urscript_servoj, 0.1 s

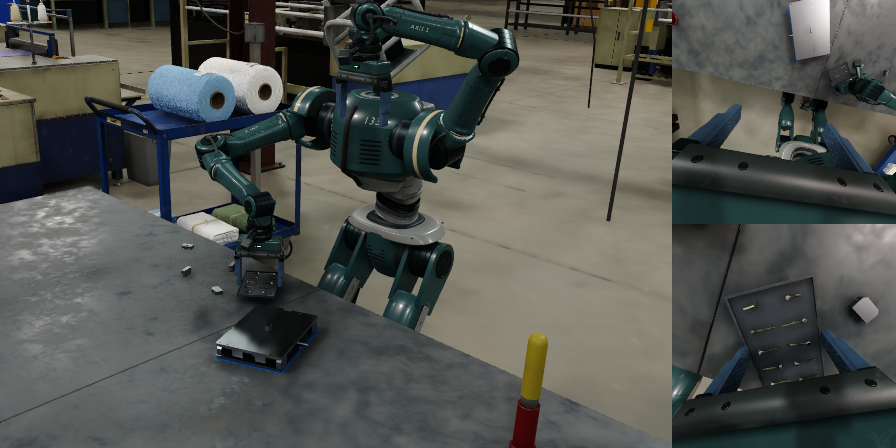R joints 73 27 -98 103 -109 79 38, 394 -66 31, 0 0 -100, 66 -75 0, 96. L joints -11 144 44 95 146 -101 39, 351 226 507, 0 0 -100, 0 -100 0, 110. Torso joints 376. Base. Camera 1499 1239 816, -68 -64 -34, -69 72 3
servoj([1.2759, 0.4640, -1.7135, 1.8037, -1.8942, 1.3735, 0.6664]) # right
rq_move(33) # right
servoj([-0.1979, 2.5200, 0.7680, 1.6550, 2.5502, -1.7593, 0.6722]) # left
rq_move(0) # left
set_torso([0.376])
set_base([0.000, 0.000, 0.0000])

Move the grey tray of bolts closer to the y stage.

servoj([1.2568, 0.4372, -1.7195, 1.7845, -1.9079, 1.3636, 0.6767]) # right
rq_move(60) # right
servoj([-0.1959, 2.5183, 0.7680, 1.6580, 2.5504, -1.7586, 0.6735]) # left
